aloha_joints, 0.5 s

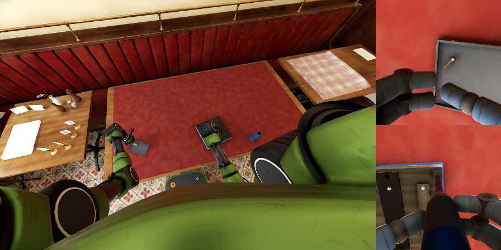R joints -10 -20 118 -38 -94 -100, 346 -238 916, -2 3 -100, -26 96 3, 18, tips 0 -17 127, 12 21 131, -12 15 130. L joints 18 11 69 17 -98 42, 494 347 800, 13 22 -97, -48 -84 -26, 3, tips 0 11 130, 12 -9 131, -12 -9 131. Torso joints 752. Base. Camera 93 -13 1737, 43 -10 -90, -23 -97 0
[0.314, 0.193, 1.196, 0.288, -1.712, 0.725, 0.02, 0.000, 0.011, 0.130, 0.012, -0.009, 0.131, -0.012, -0.009, 0.131, -0.176, -0.344, 2.064, -0.667, -1.638, -1.740, 0.14, 0.000, -0.017, 0.127, 0.012, 0.021, 0.131, -0.012, 0.015, 0.130, 0.752, 0.000, 0.000, 0.000]

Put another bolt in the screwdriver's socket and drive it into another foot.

[0.314, 0.192, 1.197, 0.288, -1.713, 0.725, 0.02, 0.000, 0.010, 0.130, 0.012, -0.009, 0.130, -0.012, -0.010, 0.131, -0.177, -0.348, 2.075, -0.668, -1.644, -1.743, 0.02, 0.000, -0.005, 0.120, 0.012, 0.006, 0.124, -0.012, 0.007, 0.125, 0.752, 0.000, 0.000, 0.000]
